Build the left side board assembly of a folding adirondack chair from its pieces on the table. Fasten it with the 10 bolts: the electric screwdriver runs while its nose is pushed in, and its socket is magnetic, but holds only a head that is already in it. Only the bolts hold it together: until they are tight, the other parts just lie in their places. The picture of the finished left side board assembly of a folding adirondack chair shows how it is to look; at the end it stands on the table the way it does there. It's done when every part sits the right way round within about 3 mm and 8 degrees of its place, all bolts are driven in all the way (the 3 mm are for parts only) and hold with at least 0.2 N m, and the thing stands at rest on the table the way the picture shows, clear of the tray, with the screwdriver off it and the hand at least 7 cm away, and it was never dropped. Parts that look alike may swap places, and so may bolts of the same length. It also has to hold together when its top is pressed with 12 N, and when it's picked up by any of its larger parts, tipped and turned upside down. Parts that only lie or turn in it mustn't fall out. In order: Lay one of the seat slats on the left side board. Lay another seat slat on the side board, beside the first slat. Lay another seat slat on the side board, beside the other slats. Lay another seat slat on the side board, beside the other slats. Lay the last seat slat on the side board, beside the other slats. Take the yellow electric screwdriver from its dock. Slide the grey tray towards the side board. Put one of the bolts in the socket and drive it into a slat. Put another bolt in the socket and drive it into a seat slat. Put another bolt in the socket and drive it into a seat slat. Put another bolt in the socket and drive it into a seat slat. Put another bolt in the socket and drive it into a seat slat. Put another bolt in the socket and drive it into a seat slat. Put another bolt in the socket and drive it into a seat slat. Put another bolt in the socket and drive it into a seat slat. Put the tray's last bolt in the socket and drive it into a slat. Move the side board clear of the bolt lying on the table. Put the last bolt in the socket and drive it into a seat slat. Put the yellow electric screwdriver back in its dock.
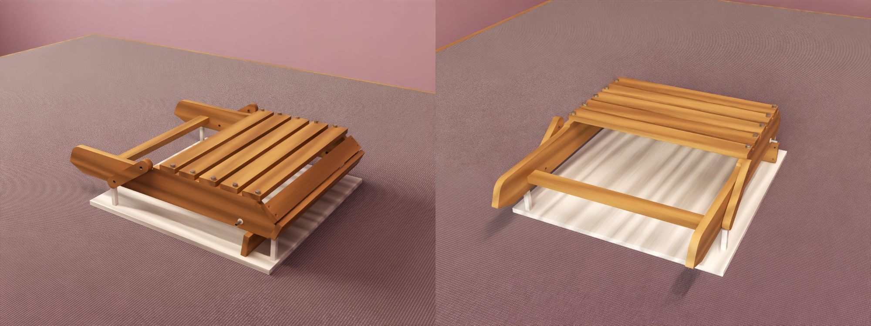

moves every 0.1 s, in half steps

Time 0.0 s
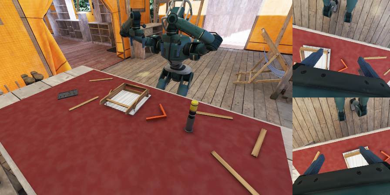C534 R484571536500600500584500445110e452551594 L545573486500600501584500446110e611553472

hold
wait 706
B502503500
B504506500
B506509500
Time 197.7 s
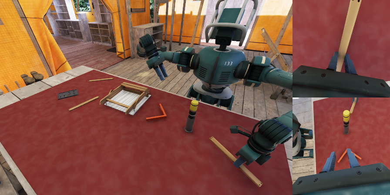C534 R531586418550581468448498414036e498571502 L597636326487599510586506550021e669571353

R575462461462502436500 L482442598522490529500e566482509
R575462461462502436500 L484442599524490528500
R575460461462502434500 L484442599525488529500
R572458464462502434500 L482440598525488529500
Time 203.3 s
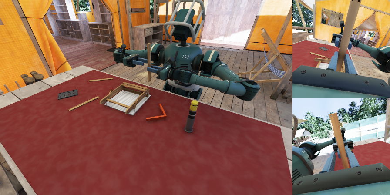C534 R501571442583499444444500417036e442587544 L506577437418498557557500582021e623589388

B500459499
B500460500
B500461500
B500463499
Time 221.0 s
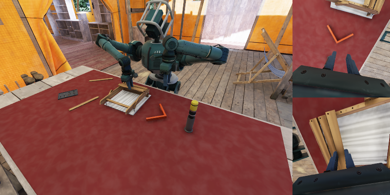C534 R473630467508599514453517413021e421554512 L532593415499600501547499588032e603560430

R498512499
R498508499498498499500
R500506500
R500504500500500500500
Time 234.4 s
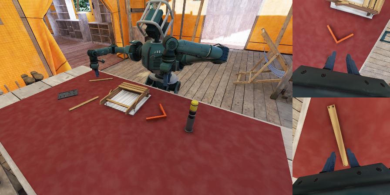C534 R383640544500600500519500402036e416595610 L532593415499600501547499588032e603559430

R497536500
R497540500
R498538499
R500530497
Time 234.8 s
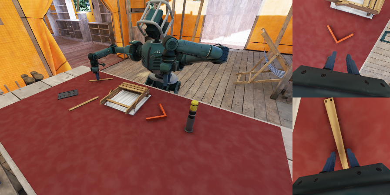C534 R382648543500600500519500402036e416595610 L532593415499600501547499588032e603559430

R500522497
R500512500
R500506500
hold
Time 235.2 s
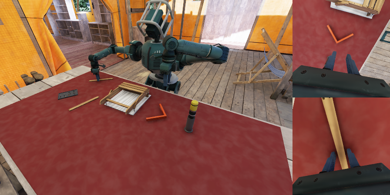C534 R382651543500600500519500402036e416594610 L532593415499600501547499588032e603559430

R500502500
R500500500500500500493
R500500500
hold
R500500500500500500493
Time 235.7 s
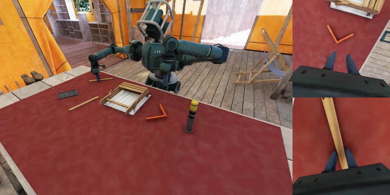C534 R382651543500600500519500402029e416594610 L532593415499600501547499588032e603559430

hold
R500500500500500500493
hold
R500500500500500500493
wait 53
L496500502502500501504
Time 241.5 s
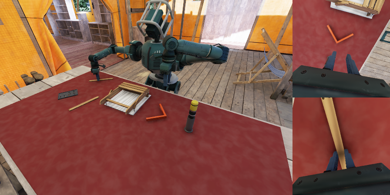C534 R382651543500600500519500402021e416594610 L532593415499600501547499588032e603559430

R500494500e502508501 L489502507505500507500
R503486500 L476502513511502515500
R505472497498502499500 L456504523519502530500
R512460489497504495500 L439504532528502542500
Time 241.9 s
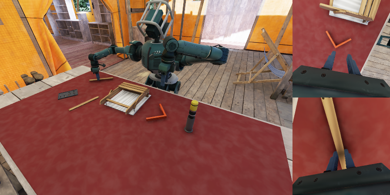C534 R383648543500600500519500402021e416596610 L527593417488599509548498587036e603561430

R524452475493506489500 L424506540534504553500
R539450460490510484500 L414504545536504560500
R552448445487514476500 L413500550538504564500e521540500
R564444434485516471500 L415496548539504565500
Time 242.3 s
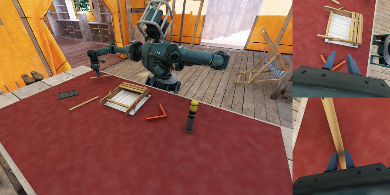C534 R390638535511599493511491401021e414593607 L511594426452581533552496585036e606569429

R568442426485516469500 L413496547539504565500
R571442426483516467500 L414496545540502568500
R571440426484518466500 L416494547540502568500
R571440429486516464500 L423492542536500562500
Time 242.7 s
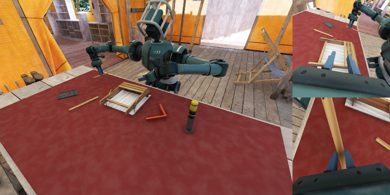C534 R405626520531593479496479402021e409588602 L494593436425540553556497583036e607579427

R568440429486516464500 L428494538531500556500
R565442429487516466500 L437496531525498545500e466554481
R565442427487514466500e483472467 L448498527518498531500
R566444425489514464500 L459498523510500519500
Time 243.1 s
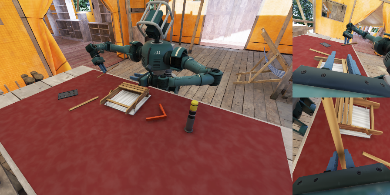C534 R419613505549580467480474406021e406583595 L480593443417504556556499583036e600590423

R570452423488514461500 L470496519505500510500
R573466423489514457500e487478466 L477502515
R573476423489514457500 L485500508
R575484422489514457500 L492500506
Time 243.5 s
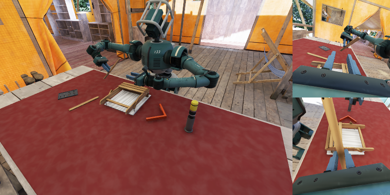C534 R434605489566561456463475410021e402577587 L475593446417499556556499583036e595592422

R576492420491512455500
R576492420492510454500e484492439
R576490420492510454500
R574488419492510454500
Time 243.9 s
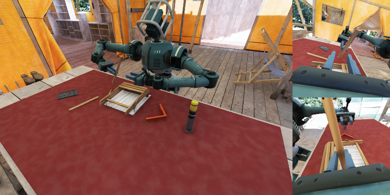C534 R450603472578534448450484415021e399576574 L475593446417499556556499583036e595592422

R573488420494506455500
R569490425494504458500e493536415
R561494434494504464500
R548496446496504473500
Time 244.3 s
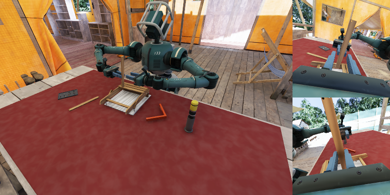C534 R464601456583508445445497416021e397583557 L475593446417500556556499583036e595593421

R534494463496502483500
R524500478498502493500
R515502489
R508500494
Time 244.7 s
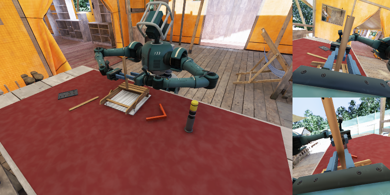C534 R470600451583501444444500417021e397587550 L475593446417499556556499583036e595593421

R503500497498500499500
hold
hold
hold
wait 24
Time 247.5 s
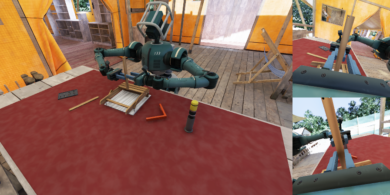C534 R470600450583500444444500417021e397587550 L475593446417499556556499583036e595593421

L496500502
L490500505499500502500
L485500508
L484500510499502502500
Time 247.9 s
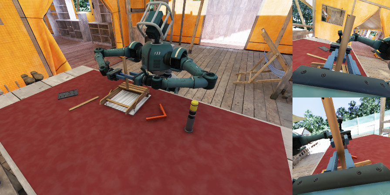C534 R470600450583500444444500417021e397587550 L473593448417499556556500583036e593593421

L484500513
L487500512
L489500509
L493500505
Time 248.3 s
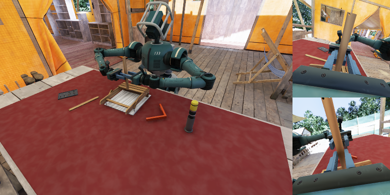C534 R470600450583500444444500417021e397587550 L470593450418499557557501582036e590594420

L496500502
L499500502
hold
hold
L500500500500500500493
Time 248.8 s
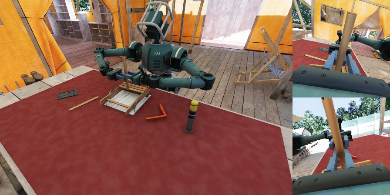C534 R470600450583500444444500417021e397587550 L470593450418499557557501582036e590594420

hold
hold
L500500500500500500493
hold
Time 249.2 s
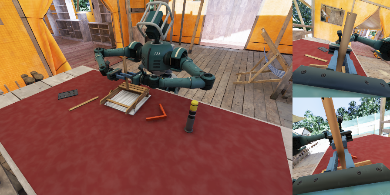C534 R470600450583500444444500417021e397587550 L470593450418499557557501582022e590594420

L500500500500500500493
hold
L500500500500500500493
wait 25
R500500500500500500515
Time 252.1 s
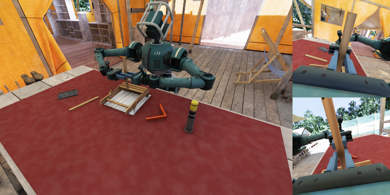C534 R470600450583500444444500417021e397587550 L470593450418499557557501582021e590594420

R500500500500500500511
hold
hold
hold
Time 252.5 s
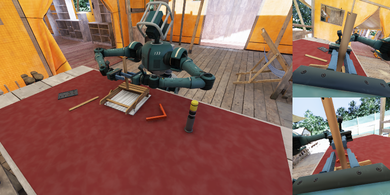C534 R470600450583500444444500417036e397587550 L470593450418499557557501582021e590594420

hold
hold
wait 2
R495500503
R488500508
